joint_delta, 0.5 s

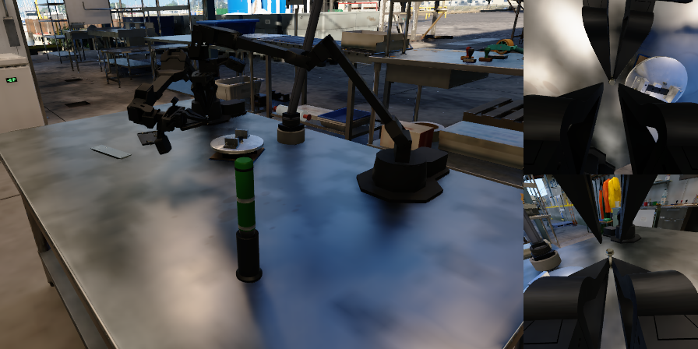R joints 38 55 50 81 95 74, 368 23 147, -70 70 -14, 71 71 0, 3. L joints 55 40 37 0 104 11, 359 34 185, -1 0 -100, -71 -71 0, 17. Camera 915 945 438, -58 -71 -40, -77 64 -3

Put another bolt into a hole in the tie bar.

R504499503502494498497 L500500499500500500500
